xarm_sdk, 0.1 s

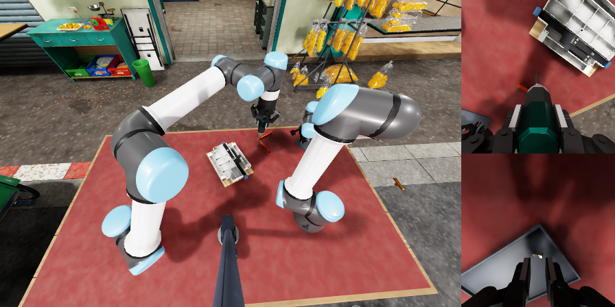R 542 -533 39, 1 -16 -99, 100 7 0, 17. L 442 -195 321, -1 -1 -100, 50 87 -2, 33. Camera -89 -5 852, 56 -4 -83, -6 -100 0
right.set_servo_cartesian([541.9, -533.4, 38.7, -180.0, 9.2, 93.8])
right.set_gripper_position(166)
left.set_servo_cartesian([441.9, -195.3, 320.7, -179.1, 0.1, 149.9])
left.set_gripper_position(329)

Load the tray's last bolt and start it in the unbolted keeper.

right.set_servo_cartesian([541.4, -532.9, 40.7, -180.0, 9.2, 86.0])
right.set_gripper_position(196)
left.set_servo_cartesian([441.8, -195.4, 321.7, -179.1, 0.1, 149.9])
left.set_gripper_position(0)
